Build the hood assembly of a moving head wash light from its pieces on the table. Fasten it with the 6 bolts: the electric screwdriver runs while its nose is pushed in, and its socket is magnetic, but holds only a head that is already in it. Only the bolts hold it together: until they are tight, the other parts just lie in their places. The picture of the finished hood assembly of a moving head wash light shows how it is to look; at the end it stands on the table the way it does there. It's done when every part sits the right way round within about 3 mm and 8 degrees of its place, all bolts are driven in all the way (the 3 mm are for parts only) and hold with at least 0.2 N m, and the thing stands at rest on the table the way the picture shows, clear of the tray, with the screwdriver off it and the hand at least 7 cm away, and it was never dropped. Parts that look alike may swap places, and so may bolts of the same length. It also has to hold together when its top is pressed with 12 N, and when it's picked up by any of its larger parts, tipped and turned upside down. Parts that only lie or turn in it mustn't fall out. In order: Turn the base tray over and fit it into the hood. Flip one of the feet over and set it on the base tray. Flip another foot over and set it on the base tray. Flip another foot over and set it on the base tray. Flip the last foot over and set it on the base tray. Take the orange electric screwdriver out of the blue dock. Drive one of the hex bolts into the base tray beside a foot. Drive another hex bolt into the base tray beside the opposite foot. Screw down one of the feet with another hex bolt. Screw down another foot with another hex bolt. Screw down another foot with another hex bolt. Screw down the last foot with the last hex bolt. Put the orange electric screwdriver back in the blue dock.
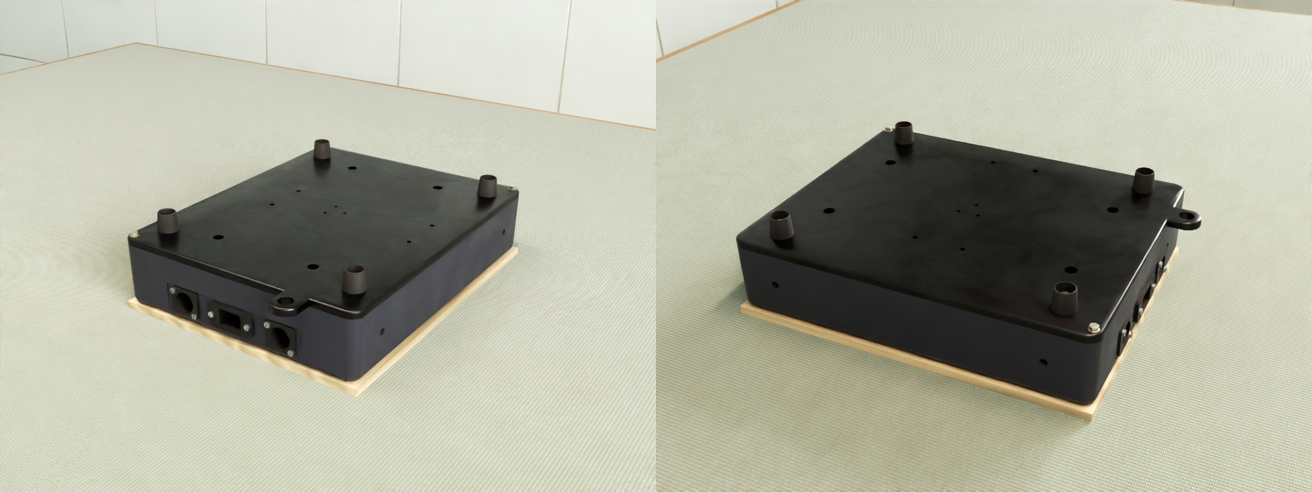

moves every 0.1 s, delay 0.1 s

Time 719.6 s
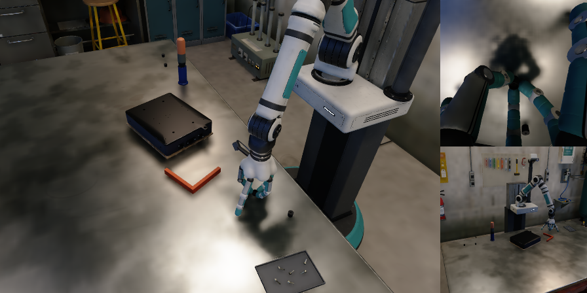C539 R531685422499600500596501473012t500487645i598468640m509512646r491512646l402468640e567538468

R500492501
R496485505500501500500
R487479511500504500500
R476477517500507500500
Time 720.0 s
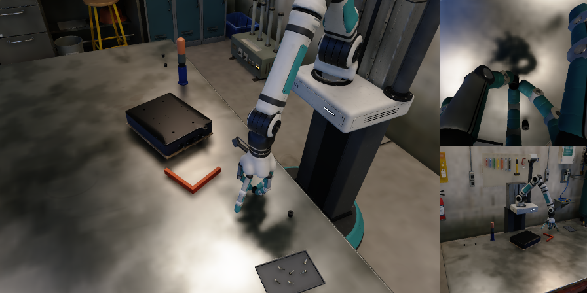C539 R528679424499600500596501470012t500487645i598468641m509512646r491512646l402468641e568535472

R466481522500509500500
R461485526500510500500
R459488528500511500500
R459488528500511500500
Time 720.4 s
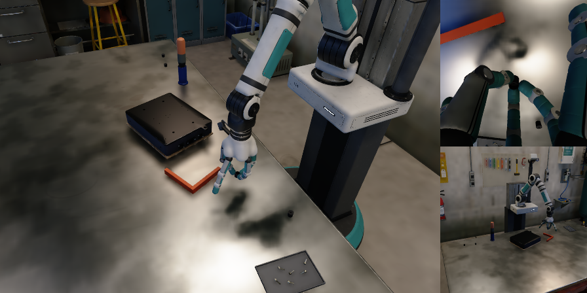C539 R512673434500600499590500457012t500487645i598468641m509512646r491512646l402468641e564534479

R460489528501511500500
R460489528501511501500
R461490528500511501500
R461490527500512500500
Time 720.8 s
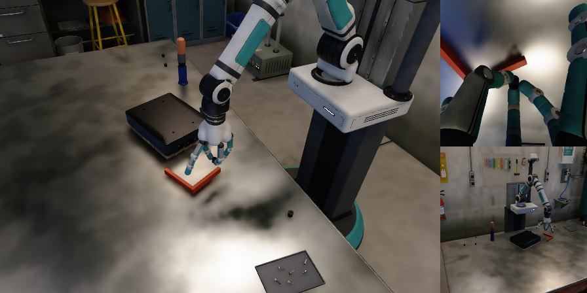C539 R495668446500600500582500443012t500487645i598468641m509512646r491512646l402468641e557535485

R460489526500512500500t500502499
R459489526500511501500
R460489527500510501500
R460488528501511500500
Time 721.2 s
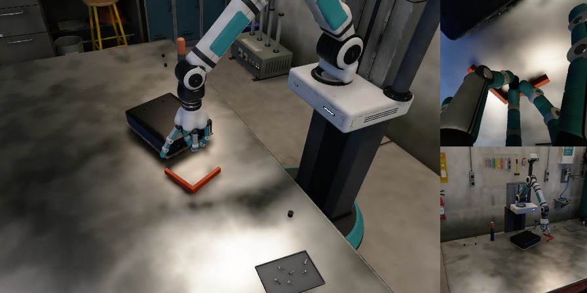C539 R477664457500600500571500430012t500487645i598468641m509512646r491512646l402468641e551538489

R459488528501511500500
R460490527500511501500
R464494524500510501500
R473498519500507500500
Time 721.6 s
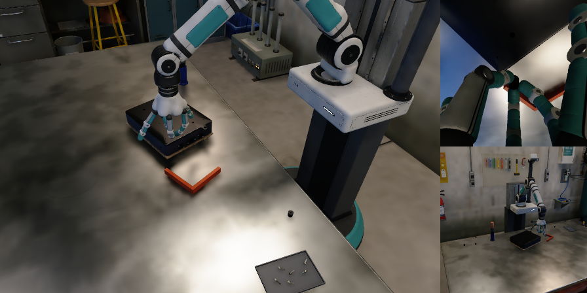C539 R462660467500600500560500420012t500487646i598468641m509512646r491512646l402468641e545542493

R486504511500504500500
R496506504
hold
hold
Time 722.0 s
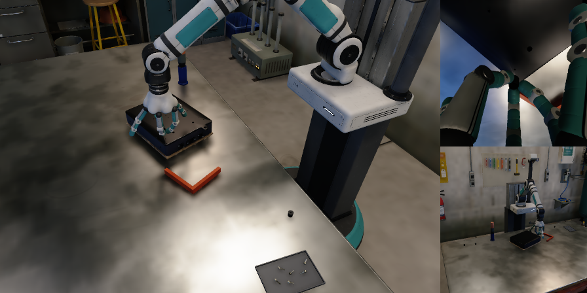C539 R457662470500600500556500417012t500487646i598468641m509512646r491512646l402468641e540546494

hold
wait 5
Rr502497498
hold
hold
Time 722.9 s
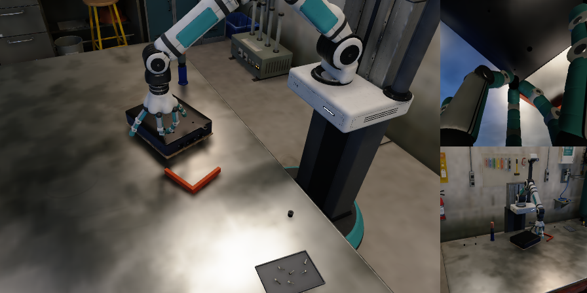C539 R457662470500600500556500417012t500487646i598468641m509512646r492512646l402468641e540546494

Rr502498498
hold
hold
hold
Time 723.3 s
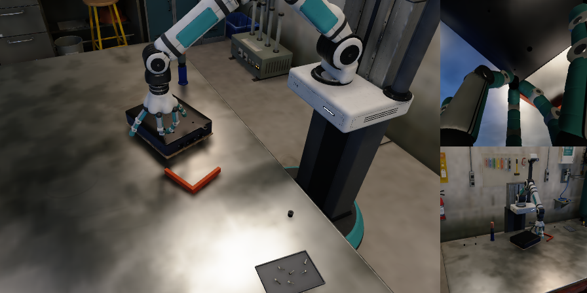C539 R457662470500600500556500417012t500487646i598468641m509512646r492512645l402468641e540546494

hold
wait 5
Rt500503499r501498499
hold
hold
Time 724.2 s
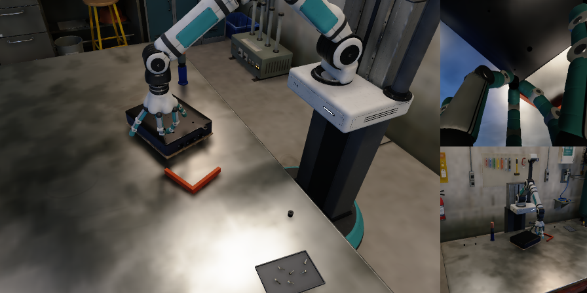C539 R457662470500600500556500417012t500487646i598468641m509512646r492512645l402468641e540546494

R501501501
R501505502
R502509503
R502511503
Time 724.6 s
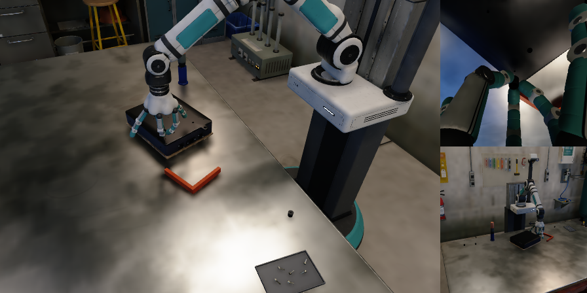C539 R457664471500600500556500417012t500487646i598468641m509512646r492512646l402468641e540546494

R502510503
R501507502
R501505501
R501504500
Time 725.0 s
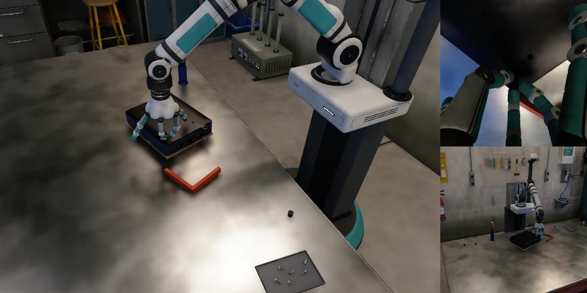C539 R457668471500600500556500417012t500487646i598468641m509512646r492512646l402468641e538548494

R501503500
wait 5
Rt500501499m499499500r501499500
Rt500499500m500501500r500501500
hold
Rt500499500m501501500r499501500
Rt500499500m501501500r499501500
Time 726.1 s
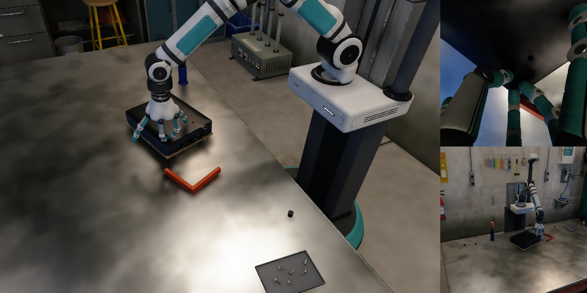C539 R457669471500600500556500417014t500486646i598468641m509512646r491513646l402468641e538548494

Rt500498500m501502500r499502500
Rt500495500i502499499m503504500r497504500l498499499
Rt500494500i508497494l492497494
Ri511496492m502503501r498502501l489496492
Ri510497492l490497492
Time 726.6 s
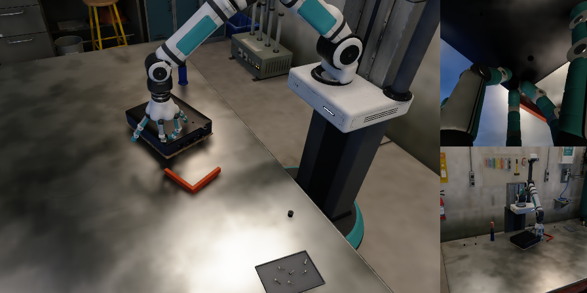C539 R457669471500600500556500417022t500481646i600467639m511516646r489516646l399467639e538548494

Ri507498494l493498494
Ri504499496
Ri503499497l496499496
Rr499500500
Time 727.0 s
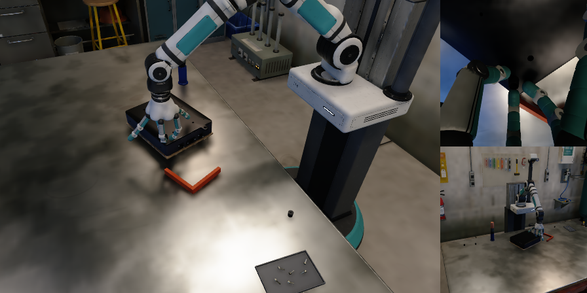C539 R457669471500600500556500417026t500479646i611464630m512517647r488517647l391465633e538548494

hold
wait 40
R501496501
R501491501
R501483501
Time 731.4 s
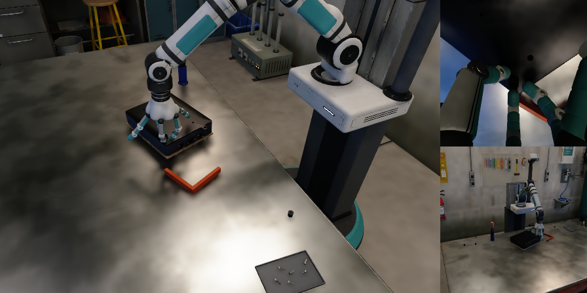C539 R457668471500600500556500417026t500479646i612464629m512517647r487517647l391465632e538548494

R501478501
R501479501
R501485501t500499501r500501500
R507493496500499500500
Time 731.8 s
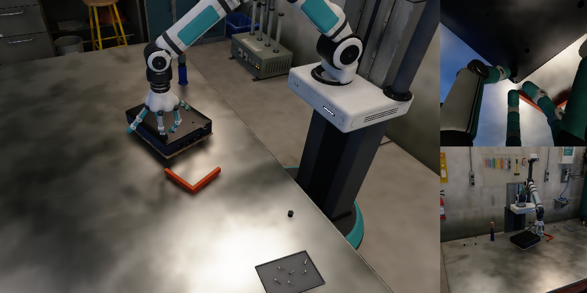C539 R458660471500600500556500417026t500479646i612464629m512517647r487517647l391465632e541544495

R515498489500496500500
R521501485500494500500
R523501482500494500500
R530503478500493500500
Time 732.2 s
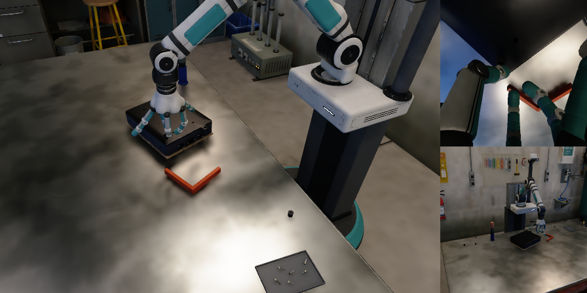C539 R465660465499600500562501421027t500478647i612464629m512517647r487518647l391465632e546541493

R538504472500491500500
R543504471500490500500
R544505471500489500500
R543506471499489500500
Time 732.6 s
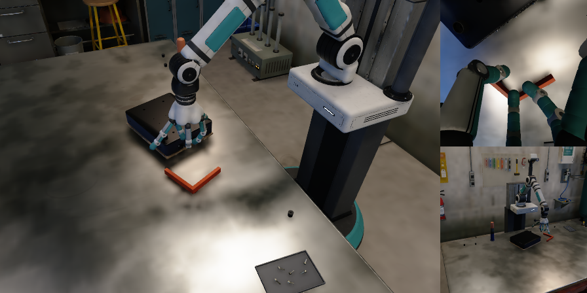C539 R480662455499600501571501429027t500478647i612464629m512517647r487518647l391465632e552537489

R542505469499489499500
R542505468500490499500
R542506469500490500500
R542505470499490500500
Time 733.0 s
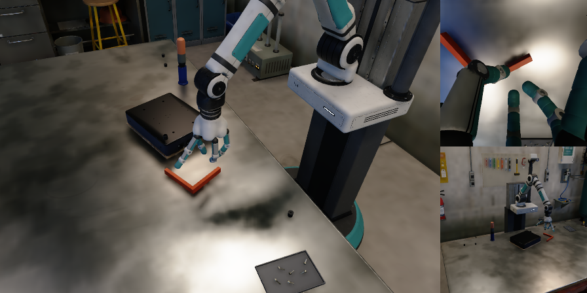C539 R498665441499600501581501442027t500478647i612464629m512517647r487518647l391465632e559534484

R542503470499489499500
R542504470500489499500
R542504470500489500500
R542504471499490500500
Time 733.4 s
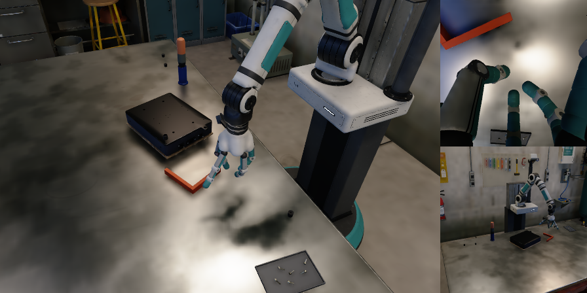C539 R516667428499600501589501455027t500478647i612464629m512517647r487518647l391465632e567532479

R543504473499490499500
R542504472499490499500
R541505472500489500500
R542505472500489500500
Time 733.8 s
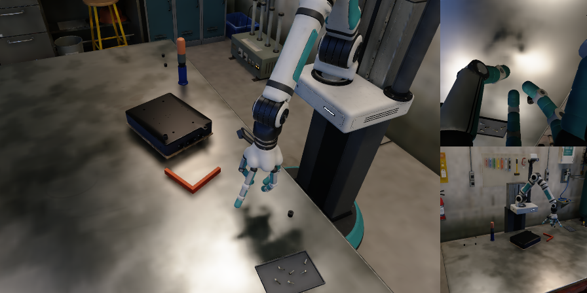C539 R534669415499600500595501469027t500478647i612464629m512517647r487518647l391465632e573532473

R542504471499490499500
R536503475499491499500
R529503480499493500500
R524503483499494500500
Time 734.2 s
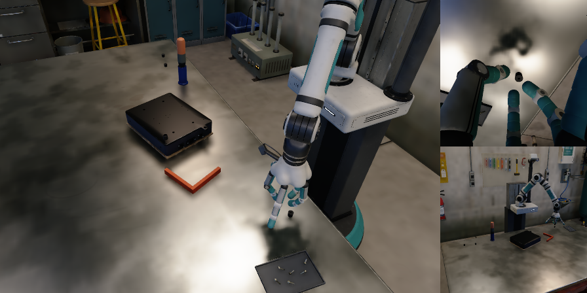C539 R551672402499600500599501484027t500478647i612464629m512517647r487518647l391465632e581534465

R521502485500495499500
R514501490500497499500
hold
R501499501
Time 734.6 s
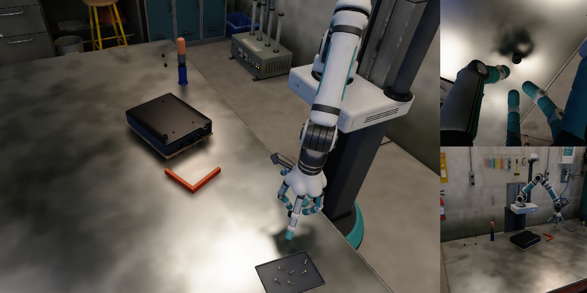C539 R557673397499600500599501489027t500478647i612464629m512517647r487518647l391465632e583535463

hold
hold
hold
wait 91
R500499501499502499500
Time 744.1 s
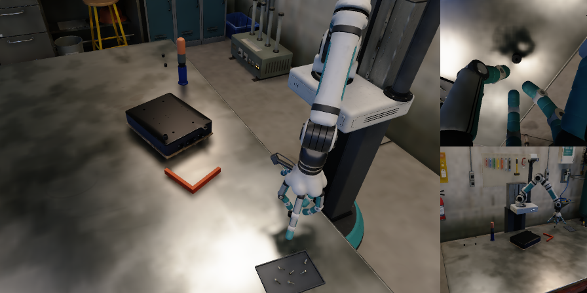C539 R557673398500600500599500489027t500478647i612464629m512517647r487518647l391465632e583535463

R500500501498505498500
R500501501497509496500
R500501501496512495500
R499501502495516494500
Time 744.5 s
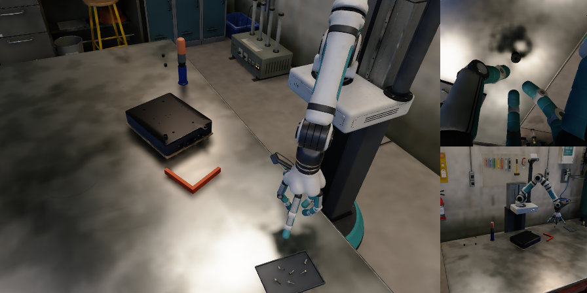C539 R557673397504600497598496480027t500478647i612464629m512517647r487518647l391465632e582535463

R499502502494520492500
R499503503493523491500m501501500
R500503503494523492500
R500502503495523493500
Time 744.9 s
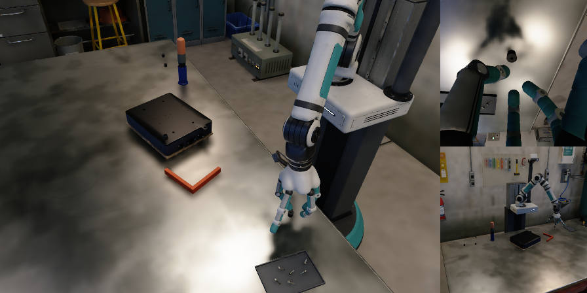C539 R557675398513598484584481450028t500478647i612464629m513518647r487518647l391465632e578534466

R499502503495523492500
R499503504495523492500
R499504503495523493500
R499503504497521494500
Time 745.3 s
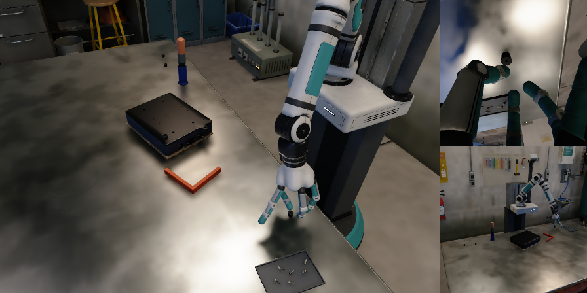C539 R557676398516595474563470429028t500478647i612464629m513518647r487518647l391465632e577534467

R499502504498518495500
R499502503498514497500
R499502502498510498500
R500500502499506499500
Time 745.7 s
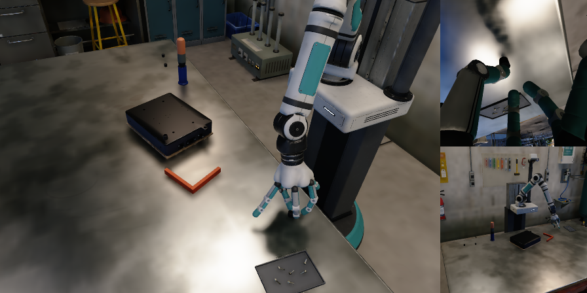C539 R556678399515593466540463416028t500478647i612464629m513518647r487518647l391465632e576534468

hold
hold
R500499501500500500500
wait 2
R501500501
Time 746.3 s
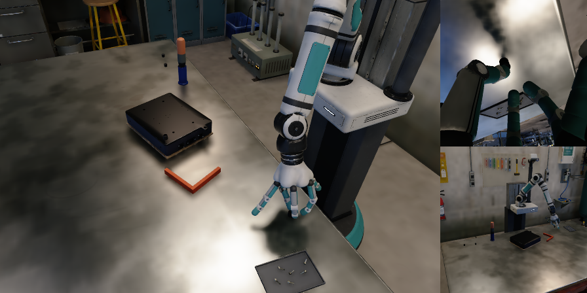C539 R556678399514593466538463415028t500478647i612464629m513518647r487518647l391465632e576534468

R501502501
R501503501
R500503501
R500503501
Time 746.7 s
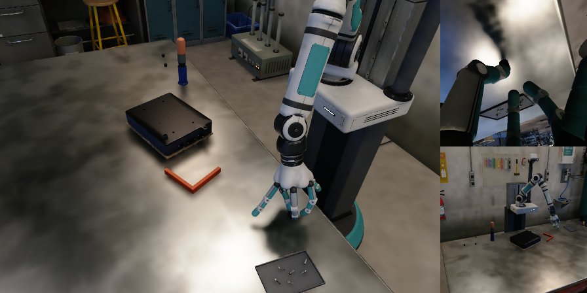C539 R556679399514593466538463415028t500478647i612464629m513518647r487518647l391465632e575534468

R500502501
R501502501t500499500
hold
hold
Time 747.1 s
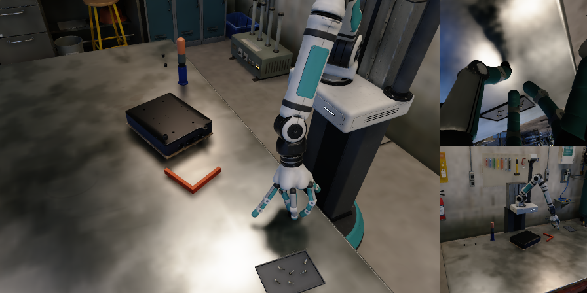C539 R556680399514593466538463415027t500480646i612464629m513518647r487518647l391465632e575535467

Rt500497501
hold
Rt500496502
hold
R500500503t500496502
R499501505t500495502
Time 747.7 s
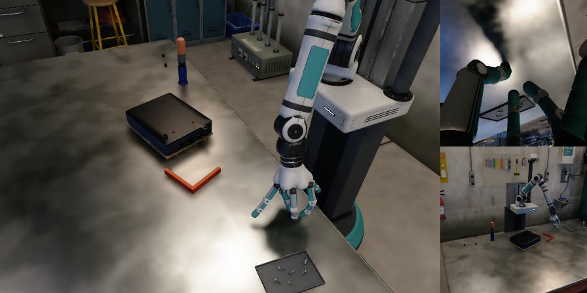C539 R556680399514593466538463415027t500480646i612464629m513518647r487518647l391465632e575535467

R499501506
R499501506t500494503
R499502505
R499502505
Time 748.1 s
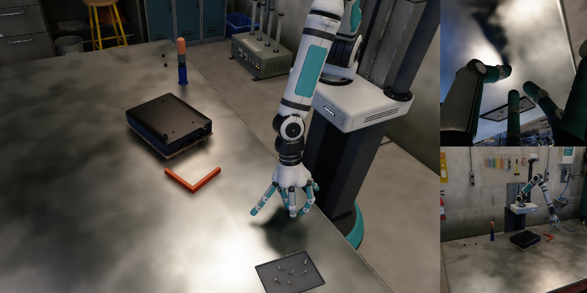C539 R555680401514593466538463415030t500475648i612464629m513518647r487518647l391465632e574535467

R499501505
R498501505t500501500
R498501505t500502499
R499499505t500503499
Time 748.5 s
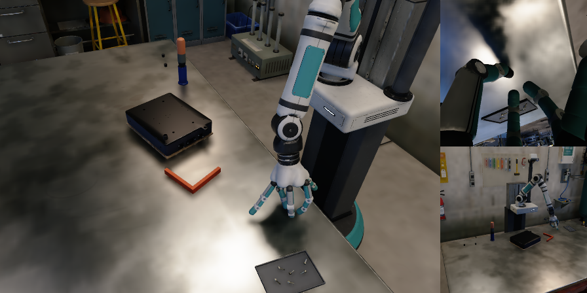C539 R555681403514593466538463415030t500475648i612464629m513518647r487518647l391465632e573535468

R499496506
R498494506t500502499
R498491503
R500488498
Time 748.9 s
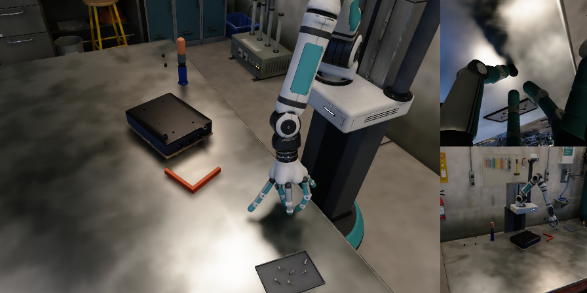C539 R554680404514593466538463415028t500478647i612464629m513518647r487518647l391465632e573534469

R501483490
R502479484
R502481486
R501487491
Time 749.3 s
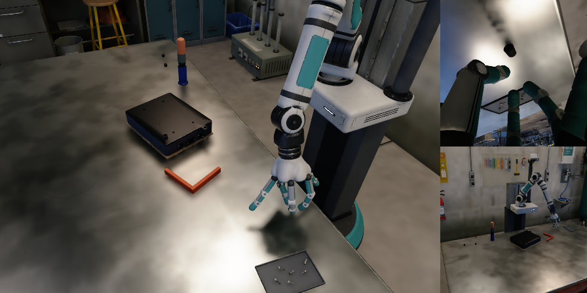C539 R554673399514593466538463415028t500478647i612464629m513518647r487518647l391465632e576532471

R501493496
hold
hold
hold
hold
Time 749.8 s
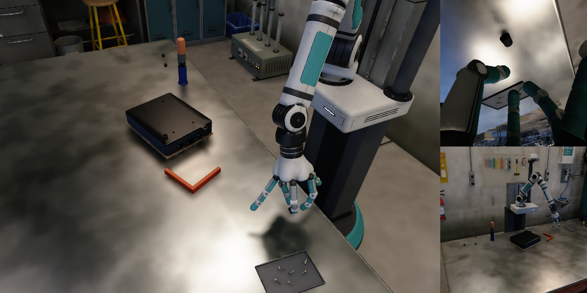C539 R554670398514593466538463415028t500478647i612464629m513518647r487518647l391465632e578531472

hold
hold
hold
hold
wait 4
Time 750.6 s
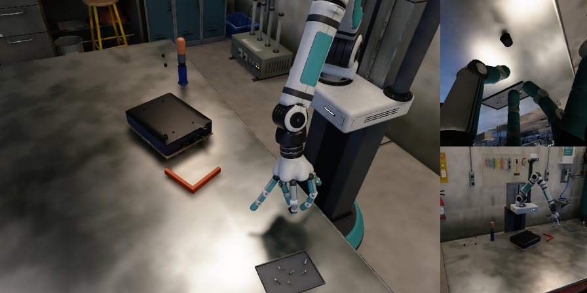C539 R554670398514593466538463415028t500478647i612464629m513518647r487518647l391465632e577531472

hold
hold
hold
hold
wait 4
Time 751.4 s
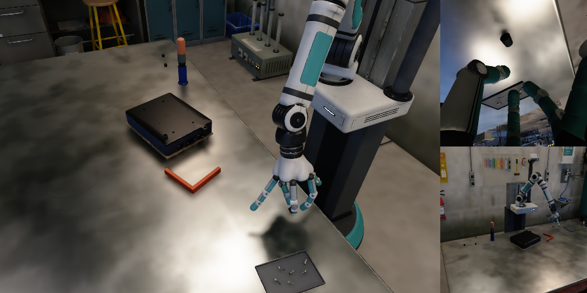C539 R554670398514593466538463415028t500478647i612464629m513518647r487518647l391465632e577531472

hold
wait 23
R501501502500501500500
R502504504499503499500
R505508507499506499500
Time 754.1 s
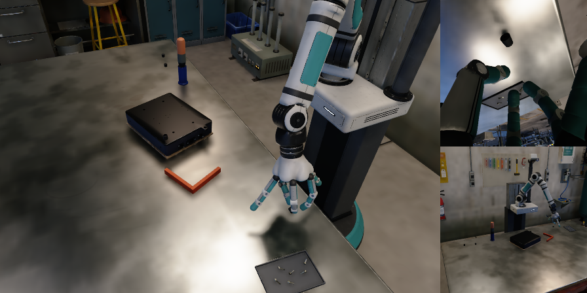C539 R554671398514593466538463415028t500478647i612464629m513518647r487518647l391465632e577531472

R507512510500510500500
R508513510500510501500
R507510508500508501500
R504506506500505500500
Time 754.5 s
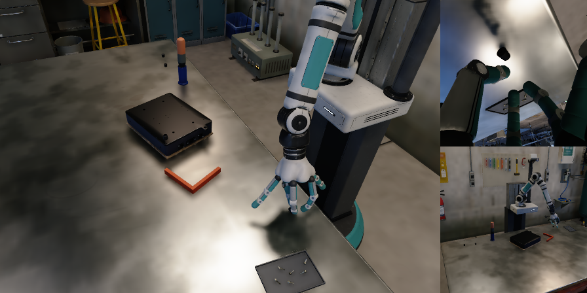C539 R557676401510593464527462411028t500478647i612464629m513518647r487518647l391465632e578531471

hold
hold
hold
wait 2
R501501501
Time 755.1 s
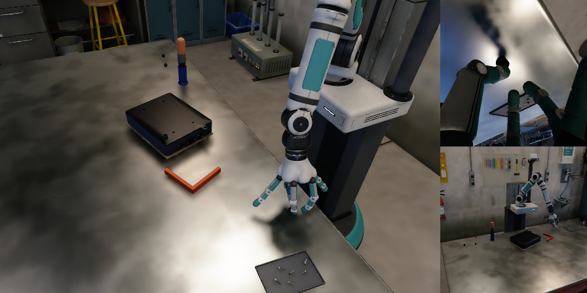C539 R558677402509593464523462410028t500478647i612464629m513518647r487518647l391465632e578532470

R501503501
R500504501
R500503501
R500502501
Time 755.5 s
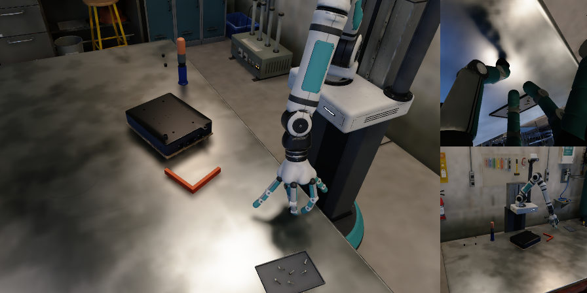C539 R558679402509593464523462410028t500478647i612464629m513518647r487518647l391465632e577532469

R500502501
hold
Rt500498501
hold
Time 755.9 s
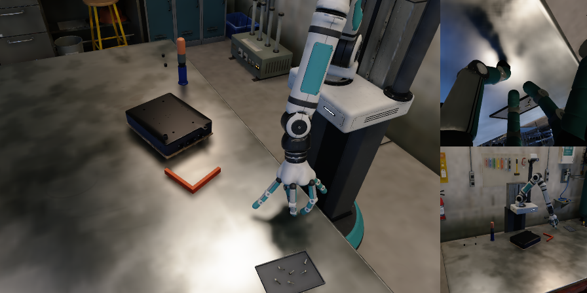C539 R557680402509593464523462410027t500480646i612464629m513518647r487518647l391465632e577533469

Rt500497501
hold
Rt500496502
R500500503
R500500505t500496502
R500500506t500495502
R499501506
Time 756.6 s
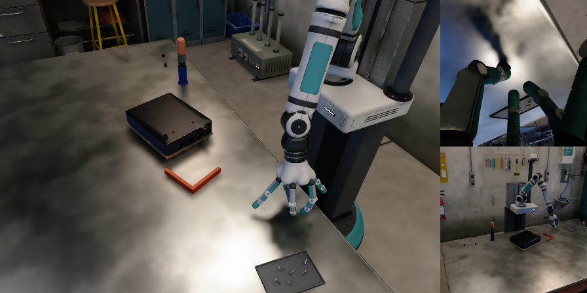C539 R557680403509593463523462410026t500480646i612464629m513518647r487518647l391465632e577532469

R499501506t500494503
R499501506t500493503
R499501506t500492504
R499502506t500492504
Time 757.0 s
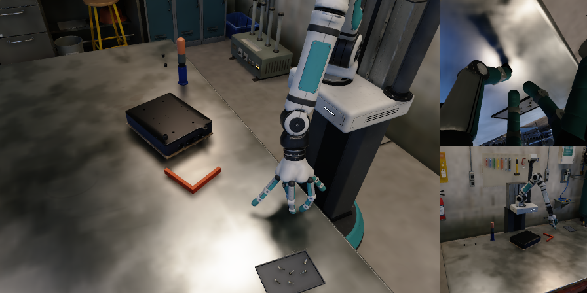C539 R557680405509593464523463410026t500481645i612464629m513518647r487518647l391465632e577532470

R499503505500500500500t500494503
R499502505
R499500506t500501499
R499496507t500504498
